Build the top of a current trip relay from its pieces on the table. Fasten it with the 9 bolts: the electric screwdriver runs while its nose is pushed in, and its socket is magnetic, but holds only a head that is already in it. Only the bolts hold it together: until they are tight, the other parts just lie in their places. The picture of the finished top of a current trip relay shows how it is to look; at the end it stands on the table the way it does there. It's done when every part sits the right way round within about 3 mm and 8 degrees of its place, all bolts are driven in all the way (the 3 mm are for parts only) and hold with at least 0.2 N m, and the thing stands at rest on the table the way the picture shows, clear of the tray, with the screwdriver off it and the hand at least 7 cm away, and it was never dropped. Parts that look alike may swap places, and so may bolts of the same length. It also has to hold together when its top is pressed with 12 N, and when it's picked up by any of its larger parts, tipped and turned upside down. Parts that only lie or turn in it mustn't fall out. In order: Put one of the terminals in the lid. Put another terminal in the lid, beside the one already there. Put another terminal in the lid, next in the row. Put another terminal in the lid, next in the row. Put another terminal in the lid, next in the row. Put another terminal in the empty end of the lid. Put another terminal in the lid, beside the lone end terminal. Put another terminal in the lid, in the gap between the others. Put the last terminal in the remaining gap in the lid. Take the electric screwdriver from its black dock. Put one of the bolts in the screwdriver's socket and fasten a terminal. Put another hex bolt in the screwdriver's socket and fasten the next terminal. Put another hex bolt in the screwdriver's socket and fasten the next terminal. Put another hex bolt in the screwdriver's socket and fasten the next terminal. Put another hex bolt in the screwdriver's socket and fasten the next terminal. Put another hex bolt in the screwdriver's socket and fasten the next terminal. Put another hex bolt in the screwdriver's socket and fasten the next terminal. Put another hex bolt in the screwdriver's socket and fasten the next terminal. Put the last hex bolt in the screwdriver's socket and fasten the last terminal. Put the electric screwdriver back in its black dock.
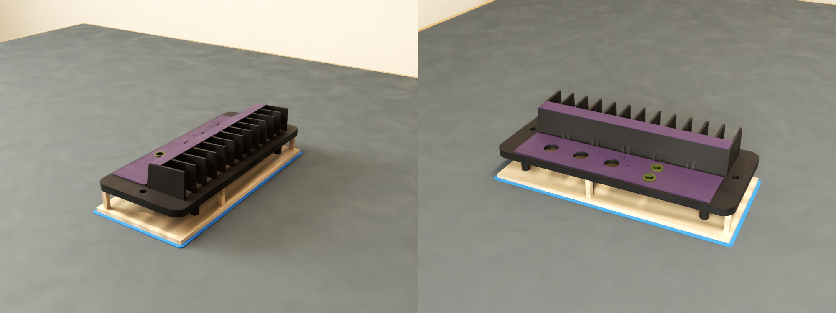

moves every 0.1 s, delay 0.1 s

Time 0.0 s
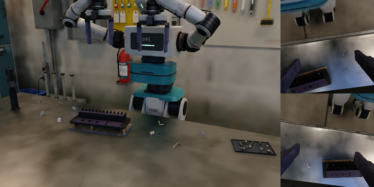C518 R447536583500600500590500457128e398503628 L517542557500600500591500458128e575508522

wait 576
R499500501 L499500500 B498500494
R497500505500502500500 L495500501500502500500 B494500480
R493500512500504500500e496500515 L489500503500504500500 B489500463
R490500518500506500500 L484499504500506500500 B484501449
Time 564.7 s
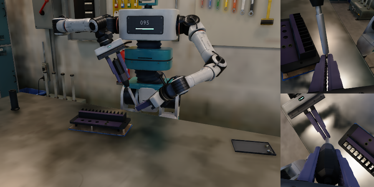C518 R484569520542591496416537460033e400512574 L499603518438555555554479582004e591556536

hold
R501500500500500500500
hold
hold
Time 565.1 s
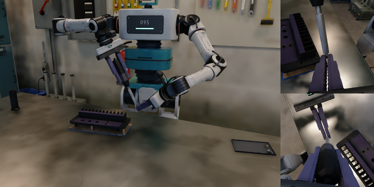C518 R484570520542591496419535453033e400511574 L499603518438555555553479582004e591556536

hold
L500500500500501501515
L500500500500501501506
L500499501500500500500
R500499500 L500499501
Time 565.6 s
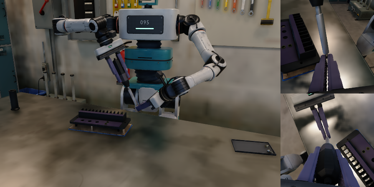C518 R484570520542591496419535453033e400511574 L499603518438555556554479581006e591556536

hold
R498496500 L503500498
R497493501 L505497496
R492491502501503502500 L513495492500499498500
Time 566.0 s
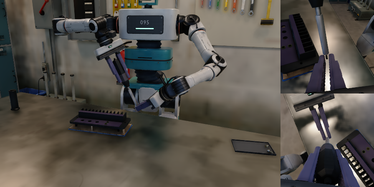C518 R483569520542591496419535453033e400511574 L500602517438555556554479581009e591556535

R484491502503508505500 L522495488501498495500
R475492504506514508500 L532497485501496491500
R468495506508520511500 L540501484500495487500
R463497507508524513500 L546504484500494484500
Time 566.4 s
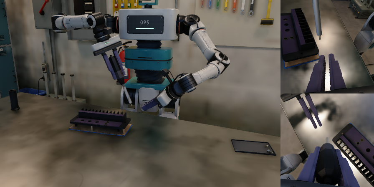C518 R475566521532595496410530469033e398506576 L511601511441561553548473584009e598551534

R460498507508526514500 L550505484500493483500
R461499506507525514500 L551505484500492483500
R464500505505523514500 L551505482499491483500
R472502505503518511500 L550506482499491483500
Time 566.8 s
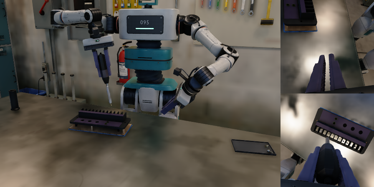C518 R457566524510599499401511509033e397500578 L533603504453575547529463588009e608544535

R482505505501513507500 L550505482498491483500
R490506503501507504500e500497502 L550505482497490483500
R497505501 L550505482497490484500
R500502500 L549504482497490485500
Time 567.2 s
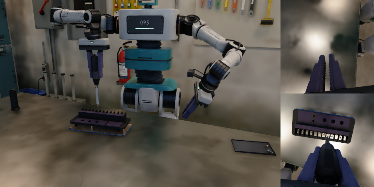C518 R450569526501600500403501526033e397500579 L556605496467587538505462592009e614539536

R500500500 L549504483496489485500
L549505484496489485500
L549504483495489485500
L550504483494488486500
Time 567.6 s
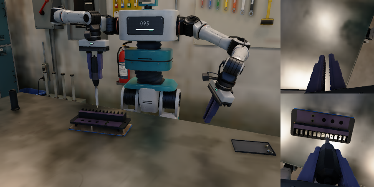C518 R450569526501600500403501526033e397500579 L578607488482594528481468593009e619535538

L550505483494488486500
L550504482493488486500
L549503481492488487500
L550503482492488488500
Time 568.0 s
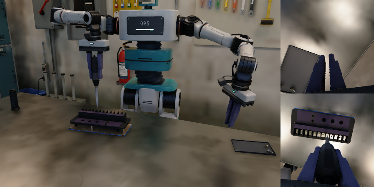C518 R450569526501600500403501526033e397500579 L600609480498599517458484590009e623532541

L551503483492488488500
L549504483491488488500
L545505483491489489500
L536508487492492492500
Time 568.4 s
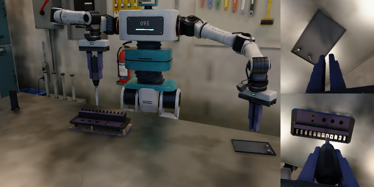C518 R450569526501600500403501526033e397500579 L622610473514599506441504581009e625531542

L525511491494494494500
L514511495
L505509497499499499500
L500505499
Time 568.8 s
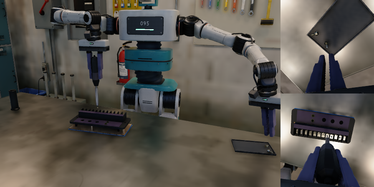C518 R450569526501600500403501526033e397500579 L632615469521598501436513576009e624533542

hold
hold
hold
hold
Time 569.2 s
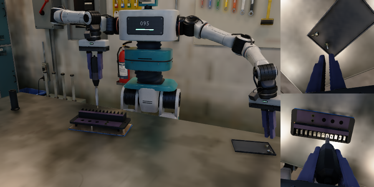C518 R450569526501600500403501526033e397500579 L632616469521598500436514575009e624533542

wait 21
R500502500 L500502499
R500505501 L498505498
R500509501 L497509497
R500512501 L497511497
R501513500 L497512498
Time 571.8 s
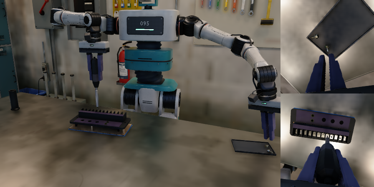C518 R450573526501600500403501526033e397502579 L631618468521598500436513575009e622534540

R500512500 L499512499
R500510501 L499510499
R501507501499500500500 L499507500
R501503500 L500504500
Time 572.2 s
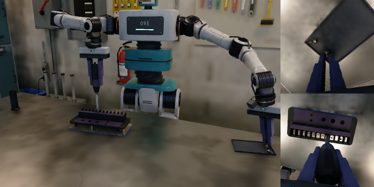C518 R450578526501600500403501525033e396504579 L630623467521598500436513576009e620536539

R500502500 L501503500500499500500
hold
R500501500 L499500500500500500491
hold
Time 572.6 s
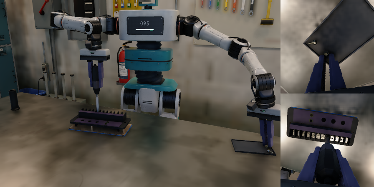C518 R450579526501600500403501526033e396504579 L630624467521598501435513575009e619537539

R499500500 L500500500
hold
R500499498
R501499498
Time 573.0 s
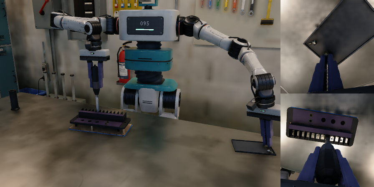C518 R450580526501600500403501526033e396505579 L630624467521598501435513575004e619537539

R502499499
R502499501
R501499502
R499499502
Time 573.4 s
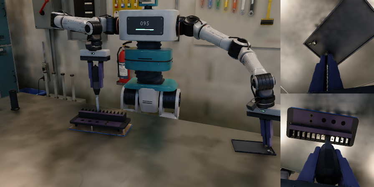C518 R451580526500600500403500526033e397505578 L630624467521598501435513575004e619537539

R498499502
R497500500
R497500498
R499500497
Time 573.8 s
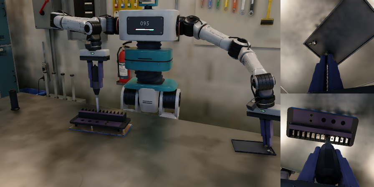C518 R450580526502600499403502525033e396505579 L630624467521598501435513575004e619537539

R502499498
R503498500
R502498501
R500500502
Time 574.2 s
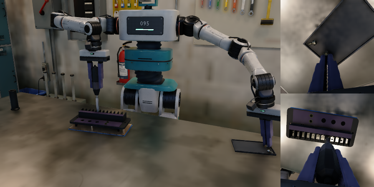C518 R450580526501600500403501525033e397505578 L630624467521598501435513575004e619537539

R499500501
hold
R500499500
hold
